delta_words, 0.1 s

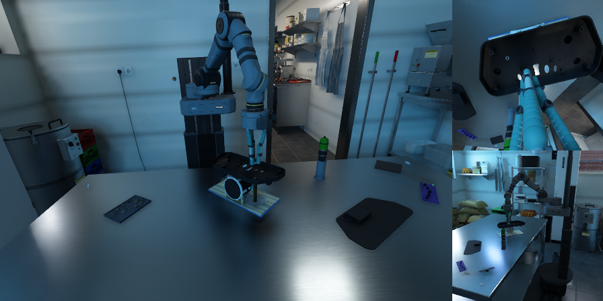R 94 358 775, -1 100 0, -97 -1 24, 15. Base. Camera 512, -2 37 93, 100 5 0

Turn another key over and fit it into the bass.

R down 4 close 7
